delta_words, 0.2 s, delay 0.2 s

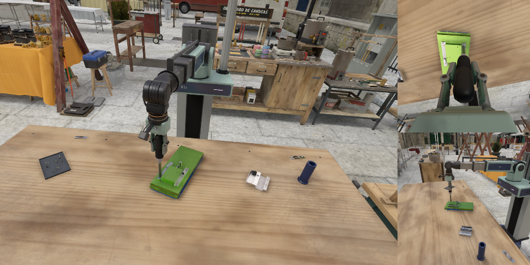R -112 493 587, -1 100 0, -96 -1 29, 32. Base. Camera 686, 4 57 82, 100 -8 0

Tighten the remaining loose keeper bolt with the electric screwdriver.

R up 1 tipaway 0 close 10
